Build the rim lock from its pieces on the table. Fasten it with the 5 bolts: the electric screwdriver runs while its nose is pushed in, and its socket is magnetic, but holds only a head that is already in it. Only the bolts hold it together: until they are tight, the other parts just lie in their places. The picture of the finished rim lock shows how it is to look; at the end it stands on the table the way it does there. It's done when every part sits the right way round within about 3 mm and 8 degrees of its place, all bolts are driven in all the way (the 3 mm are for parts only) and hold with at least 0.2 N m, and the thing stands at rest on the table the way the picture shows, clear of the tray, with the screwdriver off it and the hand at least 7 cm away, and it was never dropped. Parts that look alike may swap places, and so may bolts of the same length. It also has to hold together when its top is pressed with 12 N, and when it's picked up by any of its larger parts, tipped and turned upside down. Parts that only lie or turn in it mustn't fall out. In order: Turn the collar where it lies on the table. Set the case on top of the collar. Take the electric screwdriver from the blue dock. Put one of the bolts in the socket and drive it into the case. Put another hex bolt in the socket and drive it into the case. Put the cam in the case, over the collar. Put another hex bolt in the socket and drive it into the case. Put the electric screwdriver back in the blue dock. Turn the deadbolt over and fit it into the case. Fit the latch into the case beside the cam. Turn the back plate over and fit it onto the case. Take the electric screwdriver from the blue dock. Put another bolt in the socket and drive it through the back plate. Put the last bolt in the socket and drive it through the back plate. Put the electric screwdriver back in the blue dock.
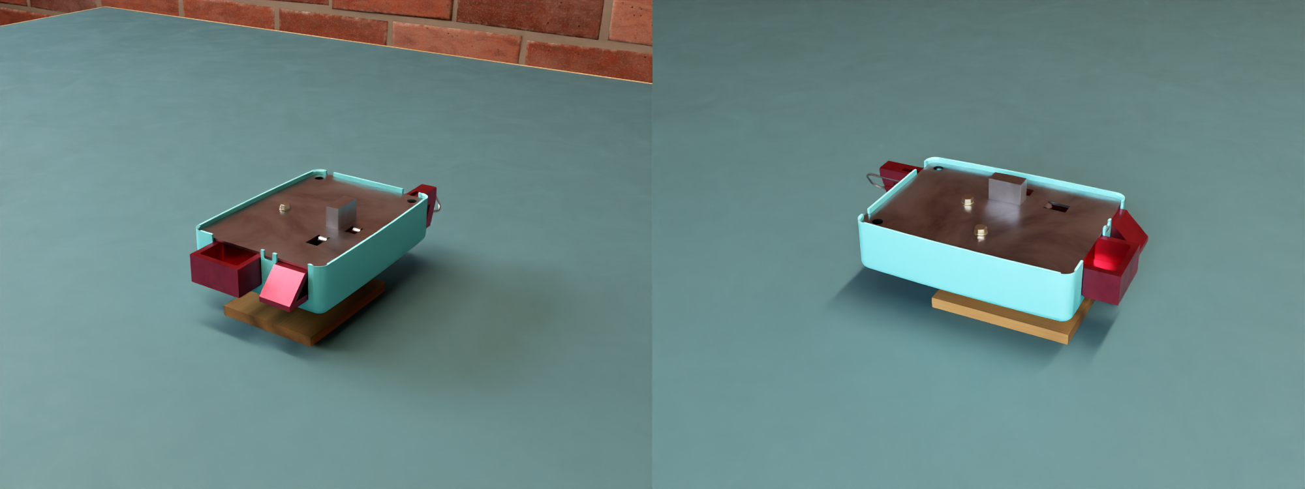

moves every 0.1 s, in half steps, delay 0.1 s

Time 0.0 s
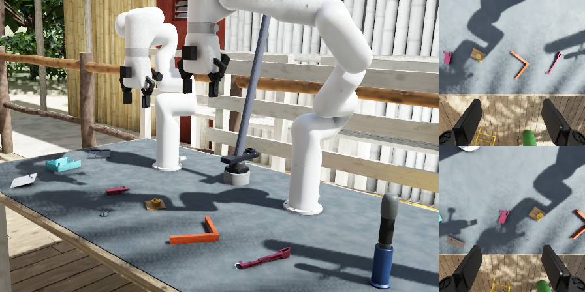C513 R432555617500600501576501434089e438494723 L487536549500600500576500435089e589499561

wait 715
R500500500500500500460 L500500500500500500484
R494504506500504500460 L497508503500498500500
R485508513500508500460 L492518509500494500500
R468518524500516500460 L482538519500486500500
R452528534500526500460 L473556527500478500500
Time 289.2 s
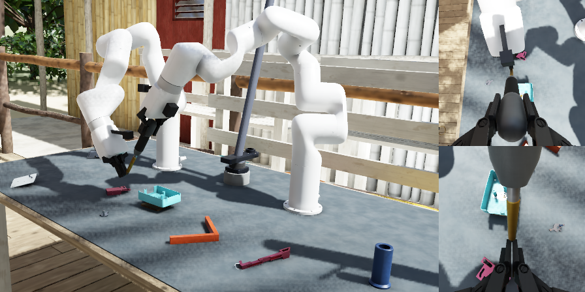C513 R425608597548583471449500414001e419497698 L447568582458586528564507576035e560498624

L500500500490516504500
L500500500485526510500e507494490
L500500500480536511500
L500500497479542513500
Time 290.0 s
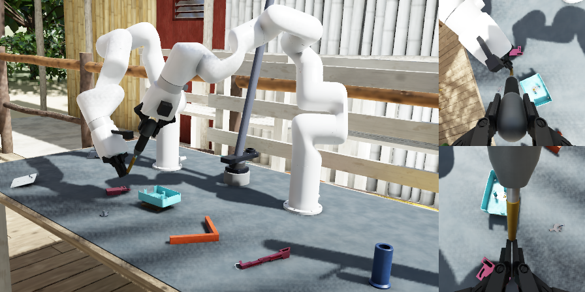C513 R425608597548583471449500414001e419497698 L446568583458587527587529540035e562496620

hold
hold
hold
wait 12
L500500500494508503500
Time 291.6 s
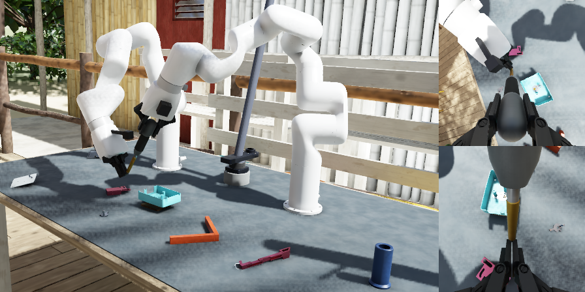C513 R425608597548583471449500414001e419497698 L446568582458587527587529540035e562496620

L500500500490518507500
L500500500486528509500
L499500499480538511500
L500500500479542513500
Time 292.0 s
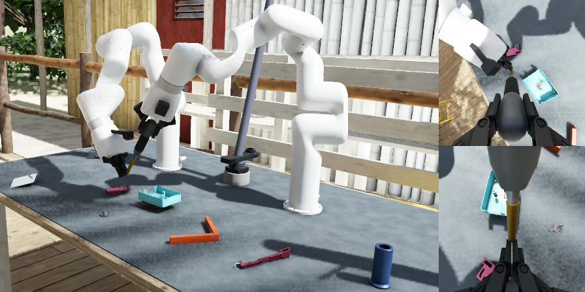C513 R425607597548583471449500414002e419497698 L446568583458587527591538517035e563495618

L500500500479542513500
L500498500486528509500
L500498500494510503500
hold
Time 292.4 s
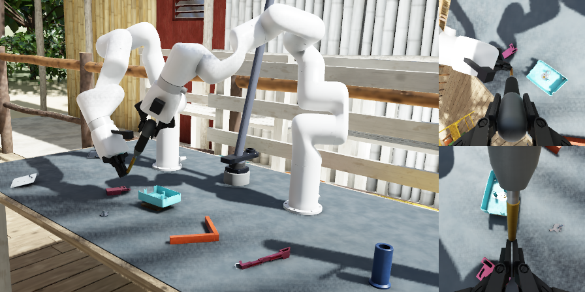C513 R425607597548583471449500414002e419497698 L446568583458587527589545494035e564495617

hold
hold
hold
L500498500497500500500
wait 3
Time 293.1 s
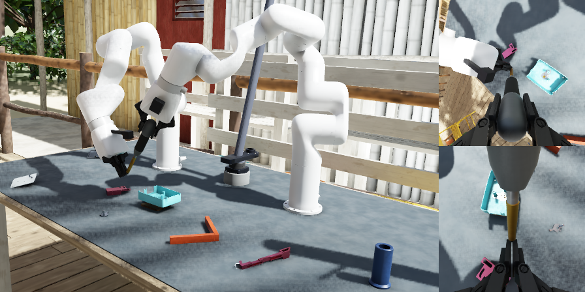C513 R425607597548583471449500414002e419497698 L446568583458587527589545493035e564495617

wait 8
L499500499
hold
hold
R501500499500500500514
R500500500500500500506 L500500500
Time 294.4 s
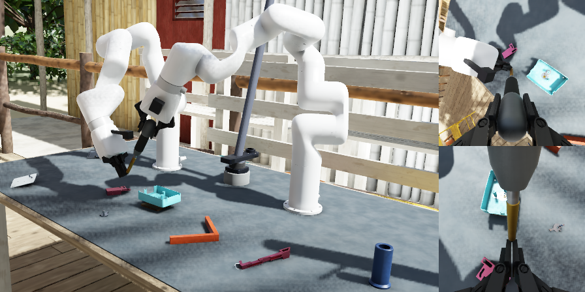C513 R425608597548583471449500414002e419497698 L446568583458587527589545493035e564495617

R500500500
hold
hold
hold
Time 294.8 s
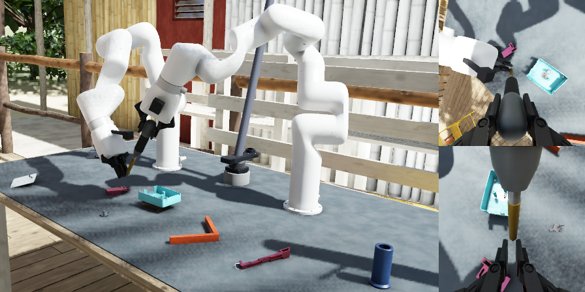C513 R425608597548583471449500414012e419497698 L446568583458587526589545493035e564495617

L500498500501500501500
hold
hold
hold
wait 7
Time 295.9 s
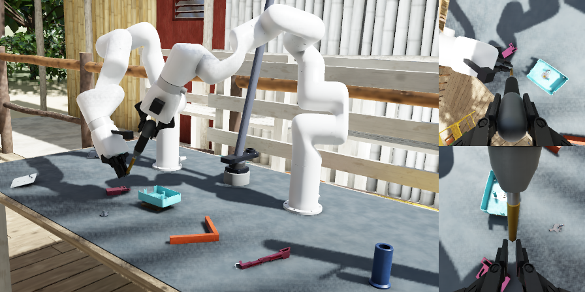C513 R425608597548583471449500414012e419497698 L446568583458587526589545493035e564495617

hold
hold
hold
hold
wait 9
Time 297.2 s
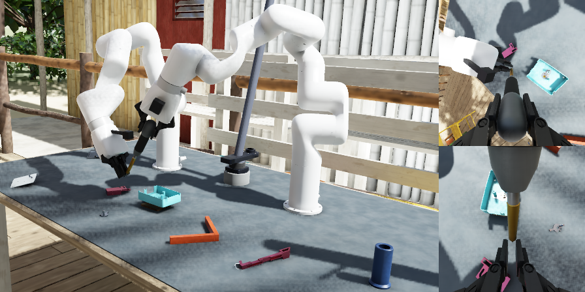C513 R425608597548583471449500414012e419497698 L446568583458587526589545493035e564495617

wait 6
R496496504 L504492499
R487492510 L511480494
R492494511497502494540 L514478494496504496500
R509502508491506486540 L516488498490510487500
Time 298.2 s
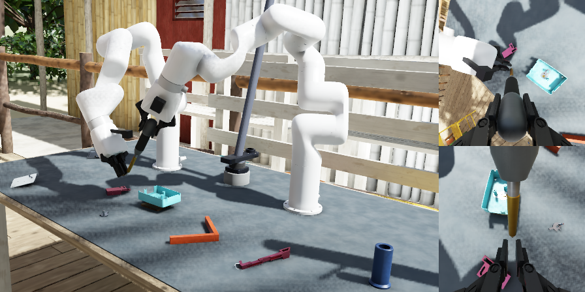C513 R423607598548583471449500414012e420496699 L447567583458587526589545493035e564495619

R530518504484510479540 L517502508483518478500e490498493
R549532495479514470540 L517514514474524469500
R561540495477516466540 L519520518470528465500
R561540495476514468540 L516520521471530466500
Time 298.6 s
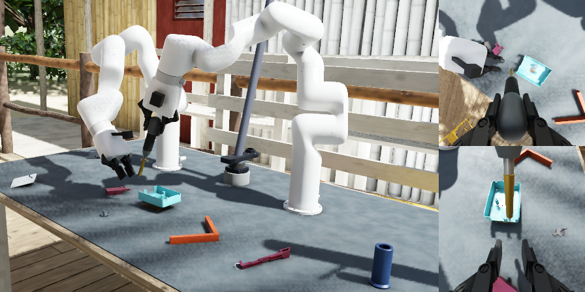C513 R429610599558571459443499418036e407503705 L451567584476595518593528477035e562495618

R549530495480512475540 L511516514476524473500
R535520498487510482535 L509510511483516480500
R524510498491506489500 L503506508489510489500
L501502501496504496500
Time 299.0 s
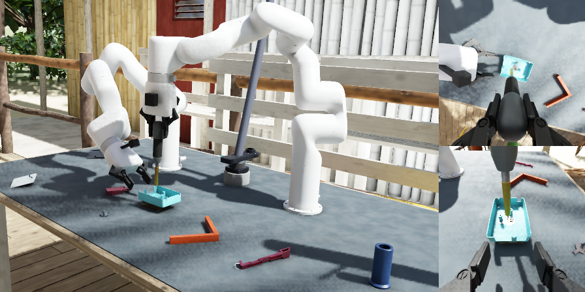C513 R440617598566551445436500423072e388523710 L454571588498600502591502458035e557497619

L500498500
hold
hold
hold
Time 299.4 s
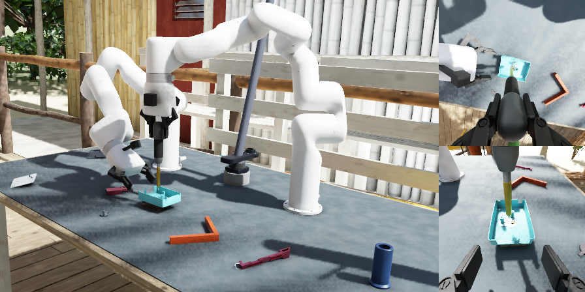C513 R441617598566549443435500424089e386526711 L454572588500600500590500456035e556497619

hold
hold
hold
hold
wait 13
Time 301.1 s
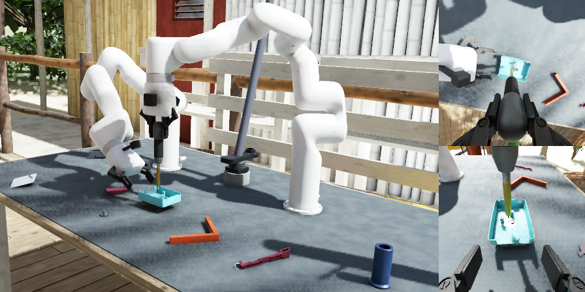C513 R441617598566549443435500424089e386526711 L454572588500600501590500456035e556497619

hold
hold
hold
hold
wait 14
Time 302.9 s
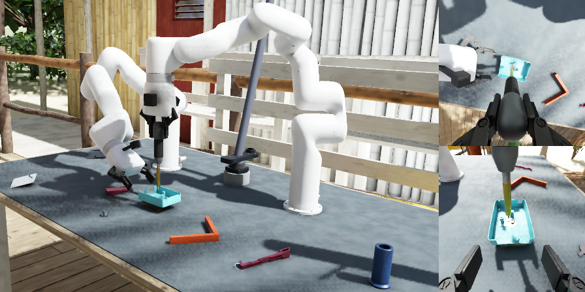C513 R441617598566549443435500424089e386526711 L454572588500600501590500456035e556497619

hold
hold
hold
hold
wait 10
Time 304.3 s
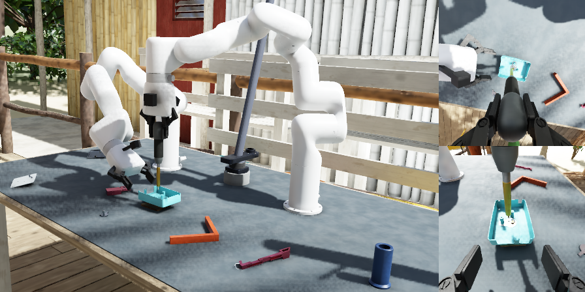C513 R441617598566549443435500424089e386526711 L454572588500600501590500456035e556497619

hold
hold
hold
hold
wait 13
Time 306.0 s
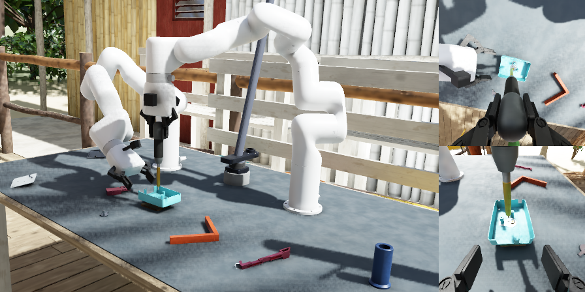C513 R441617598566549443435500424089e386526711 L454572588500600501590500456035e556497619

hold
hold
hold
hold
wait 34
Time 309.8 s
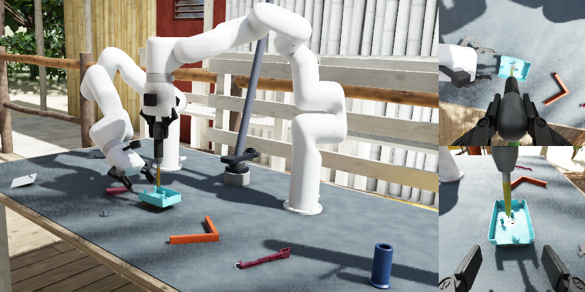C513 R441617598566549443435500424089e386526711 L454572588500600501590500456035e556497619

hold
hold
hold
hold
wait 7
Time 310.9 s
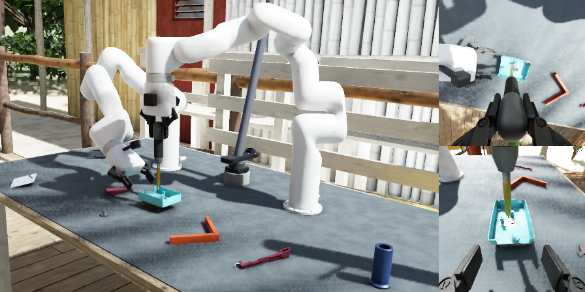C513 R441617598566549443435500424089e386526711 L454572588500600501590500456035e556497619

hold
hold
hold
hold
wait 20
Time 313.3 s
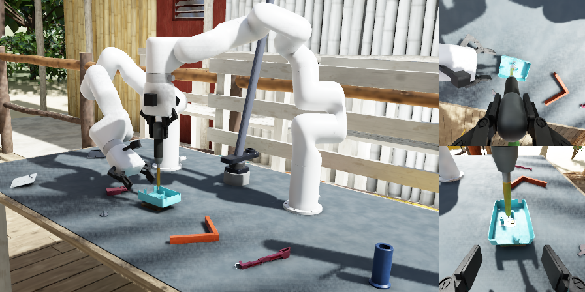C513 R441617598566549443435500424089e386526711 L454572588500600501590500456035e556497619

hold
hold
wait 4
R503502497 L500500500
R511508491 L501508501
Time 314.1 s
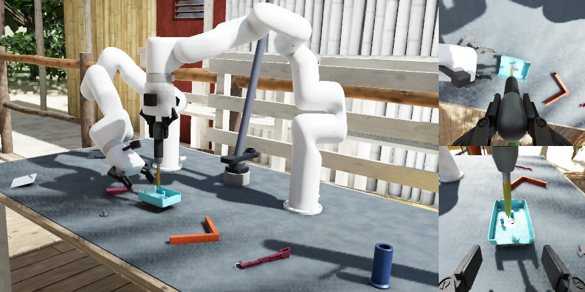C513 R441617598566549443435500424089e386526711 L454572588500600501590500456035e556497619

R521516484500498500500 L503516500
R531520477500496500500 L503520500
R531520474500496500500 L501518499
R528518477 L501518499
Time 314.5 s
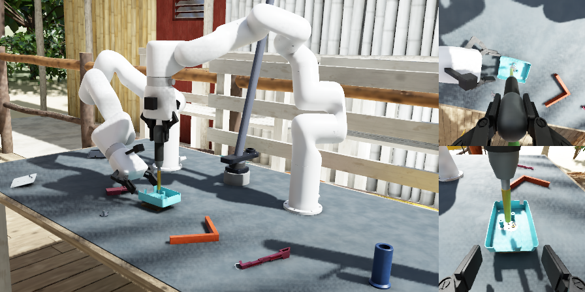C513 R445620594567549444436500423089e384530705 L454575588500600500590500456035e556497619

R520516483500498500500 L500516500
R513508490
hold
hold
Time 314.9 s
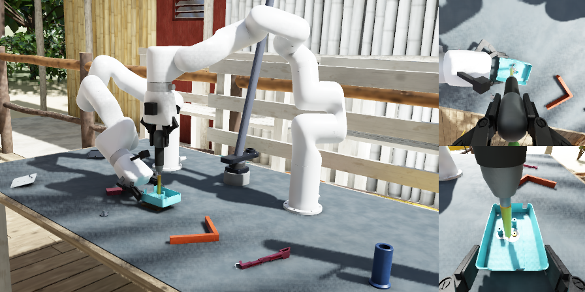C513 R450623591568549446438500422089e382534698 L455578588500600501590500456035e555497619

R501498501500500500485
R500500500
R500500500
hold
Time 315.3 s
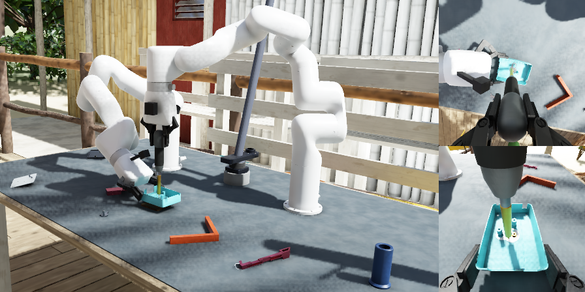C513 R450623591568549446438500422085e382534698 L455578588500600501590500456035e555497619

hold
hold
hold
hold
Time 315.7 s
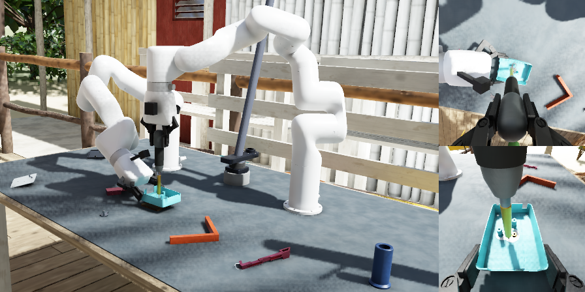C513 R450623591568549446438500422085e382534698 L455578588500600501590500456035e555497619

hold
hold
hold
hold
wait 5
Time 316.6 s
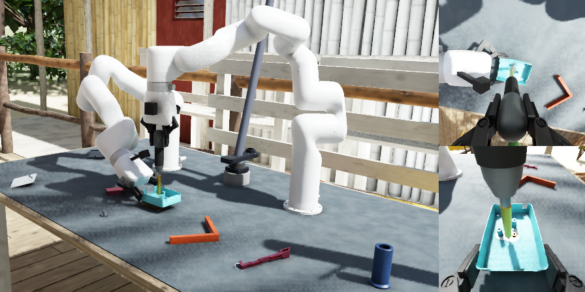C513 R450623591568549446438500422085e382534698 L455578588500600501590500456035e555497619

hold
hold
hold
hold
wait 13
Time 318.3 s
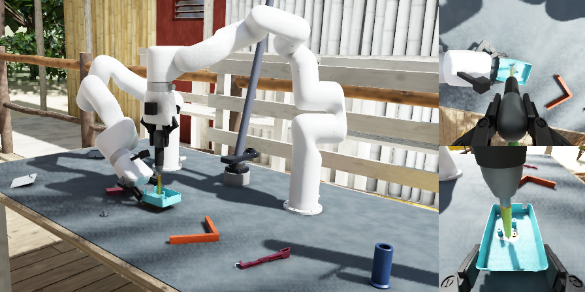C513 R450623590568549446438500422085e382534698 L455578588500600501590500456035e555497619

hold
hold
hold
hold
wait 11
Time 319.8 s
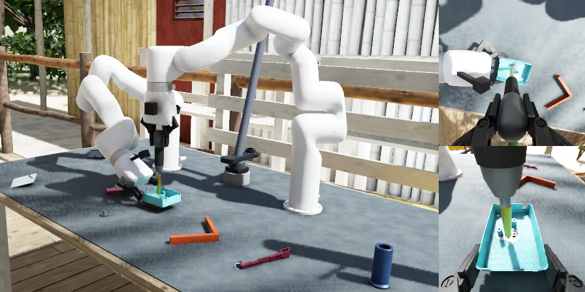C513 R450623590568549446438500422085e382534698 L455578588500600501590500456035e555497619

hold
hold
hold
hold
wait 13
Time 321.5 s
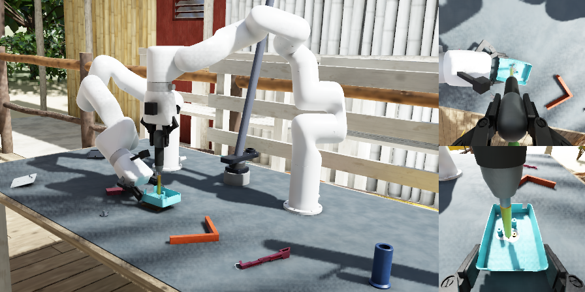C513 R450623590568549446438500422085e382534698 L455578588500600501590500456035e555497619

hold
hold
hold
hold
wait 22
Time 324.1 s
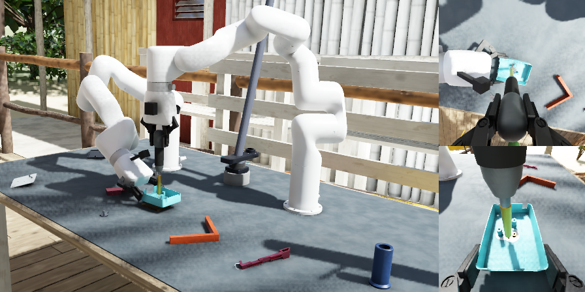C513 R450623590568549446438500422085e382534698 L455578588500600501590500456035e555497619

hold
hold
hold
hold
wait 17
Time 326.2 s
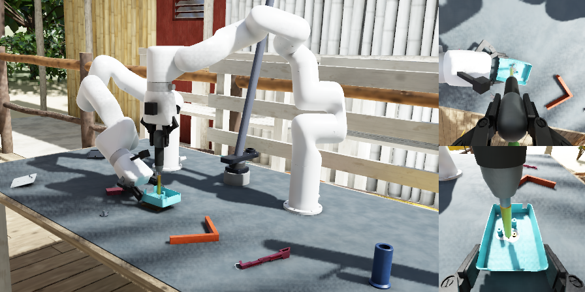C513 R450623590568549446438500422085e382534698 L455578588500600501590500456035e555497619

hold
L501498499
hold
L500500500
L500504500
L500506500
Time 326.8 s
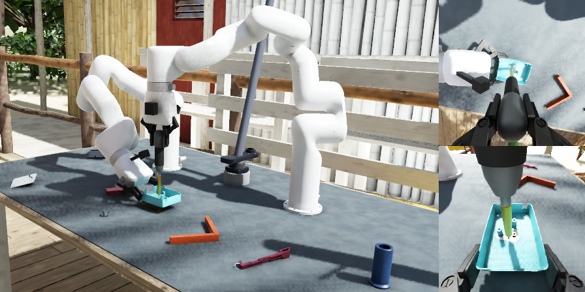C513 R450623590568549446438500422085e382534698 L455578588500600501590500456035e555497619

L501506499
L500506500
L500508500
hold
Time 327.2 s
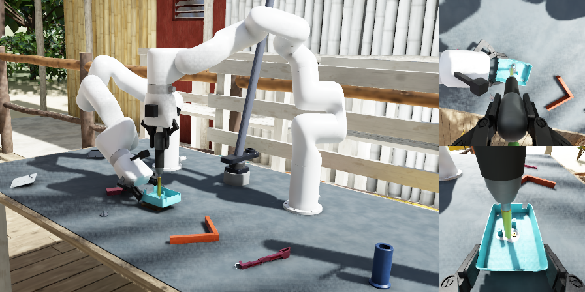C513 R450623590568549446438500422085e382534698 L455580588500600501590500456035e555497619

L500500500
R500500500 L500498500
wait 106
L500500500
L503502500
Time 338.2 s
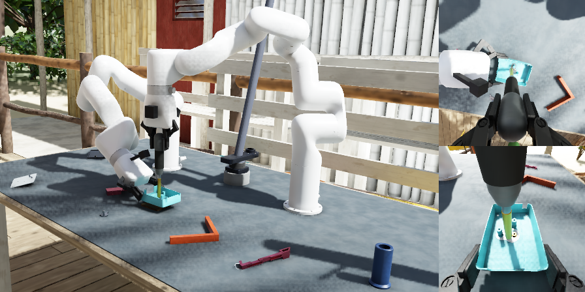C513 R450623590568549446438500422085e382534698 L455581587500600501590500456035e555497619

L503506500
L503510500
L503512500
L504512501
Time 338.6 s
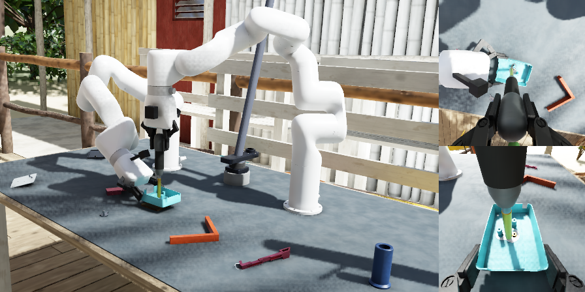C513 R450623590568549446438500422085e382534698 L455581587500600501590500456035e555497619

L504514501
hold
L504512501
hold
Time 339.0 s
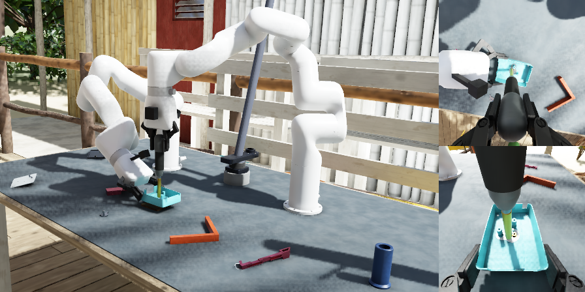C513 R450623590568549446438500422085e382534698 L455582588500600500590500456035e555497619

L504512501
hold
L504512501
hold
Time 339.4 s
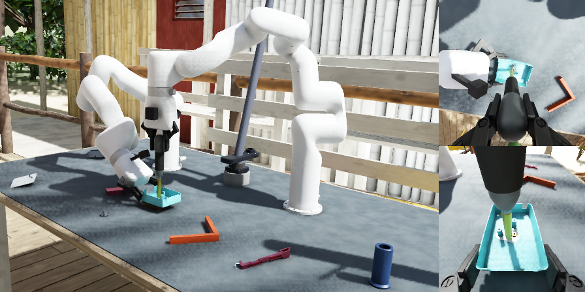C513 R450623590568549446438500422085e382534698 L455582588500600500590500456035e555497619

L504512501
hold
L504512501
L504514501
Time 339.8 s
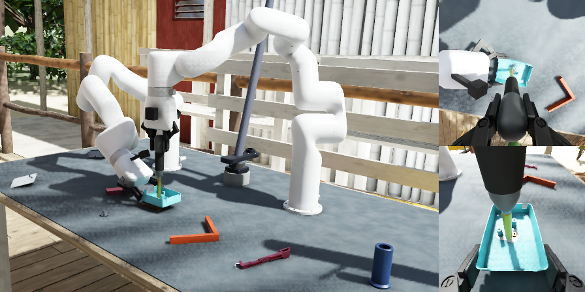C513 R450623590568549446438500422085e382534698 L455582588500600500590500456035e555497619

hold
hold
L506514500
hold
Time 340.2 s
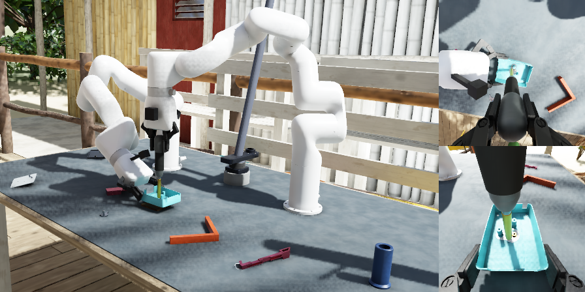C513 R450623590568549446438500422085e382534698 L455582588500600500590500456035e555497619

hold
L504514501
hold
hold
